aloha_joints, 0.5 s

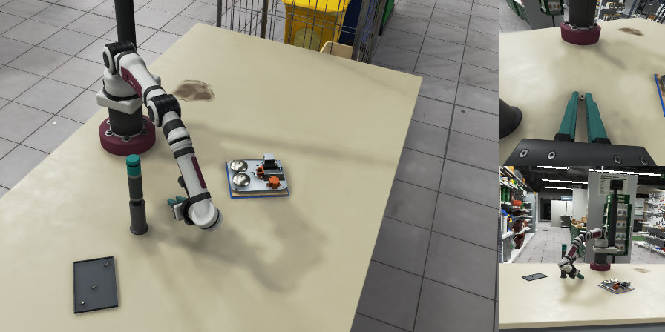R joints 38 83 46 -51 139 -52, 266 -198 774, -64 55 -53, 65 76 0, 13. Camera 786 -1160 1820, -24 73 -64, 93 36 7
[0.665, 1.449, 0.809, -0.896, 2.430, -0.902, 0.16]

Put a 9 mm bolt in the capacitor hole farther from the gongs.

[0.664, 1.423, 0.834, -0.895, 2.429, -0.901, 0.00]
